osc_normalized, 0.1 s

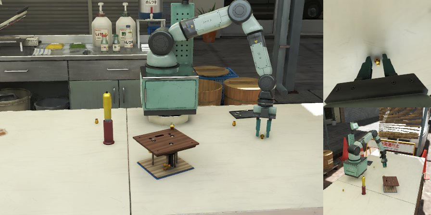R 264 385 15, 21 -8 -97, 36 93 0, 32. Camera 1838 -210 707, -94 9 -33, 9 100 1

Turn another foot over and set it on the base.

[0.000, 0.000, 0.000, 0.000, 0.000, 0.000, 1.00]
